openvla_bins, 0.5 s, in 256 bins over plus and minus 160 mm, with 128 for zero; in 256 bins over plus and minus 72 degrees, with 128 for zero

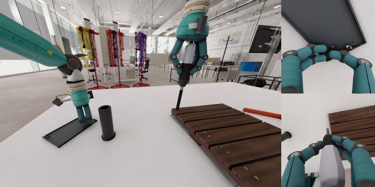R 148 -79 313, -1 93 37, 100 -1 7, 18, tips 0 -18 144, 12 16 146, -12 18 146. L -218 122 399, 9 94 33, -46 -26 85, 5, tips 0 10 128, 12 -11 131, -12 -11 130. Base. Head -4 20. Camera 256, 0 -94 -34

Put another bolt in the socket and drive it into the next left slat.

128 128 128 128 128 128 7 128 128 128 128 128 128 128 128 128 128 128 128 128 128 128 0 128 121 123 128 133 126 128 133 126 128 128 128 128 128
